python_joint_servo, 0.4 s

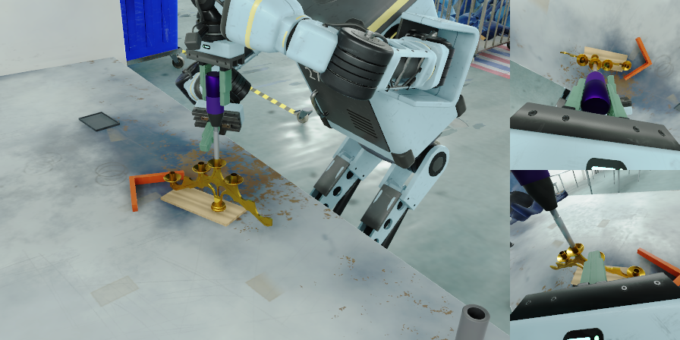R joints 76 30 -67 130 7 -60 49, 488 23 896, 71 62 -34, 66 -76 0, 0. L joints 134 25 -79 95 103 -105 -86, 494 89 1034, 1 1 -100, 34 -94 0, 36. Torso joints 349. Base. Camera 1000 1012 1442, -48 -73 -48, -84 54 1
right.servo_j([1.318, 0.525, -1.167, 2.275, 0.125, -1.045, 0.864])
right.gripper.move(0.000)
left.servo_j([2.346, 0.429, -1.385, 1.667, 1.793, -1.831, -1.501])
left.gripper.move(0.036)
torso.move(0.349)
base.move(0.000, 0.000, 0.000)

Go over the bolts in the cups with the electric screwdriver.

right.servo_j([1.311, 0.527, -1.170, 2.270, 0.120, -1.038, 0.865])
left.servo_j([2.523, 0.442, -1.628, 1.673, 1.931, -1.652, -1.553])
left.gripper.move(0.000)
torso.move(0.351)
